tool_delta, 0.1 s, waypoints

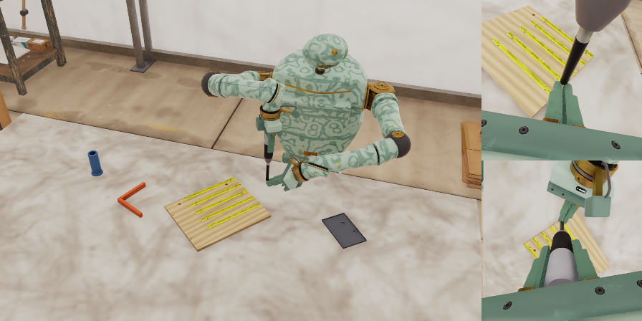R 98 951 1303, 1 100 1, 22 1 -98, 31. L 109 1112 1299, -73 60 32, 40 0 92, 2. Base. Camera 1240, 0 61 79, 100 0 0

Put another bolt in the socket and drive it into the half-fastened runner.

R500500499499499445490 L500501501501499499498 B500501500
